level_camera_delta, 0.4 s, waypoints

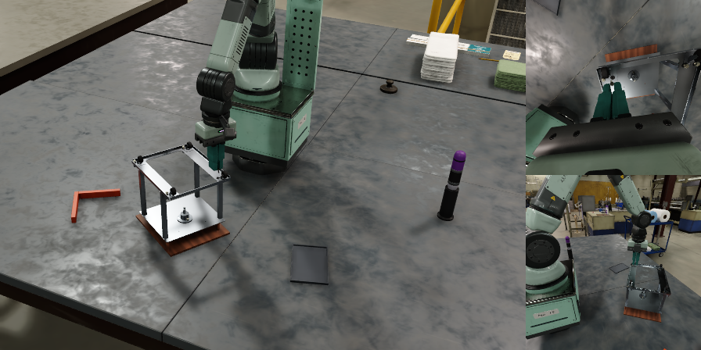R -90 807 1351, 0 100 0, -82 0 -58, 6. Camera 1026, 2 53 85, 100 -4 0

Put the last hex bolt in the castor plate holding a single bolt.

R500506500500500500501
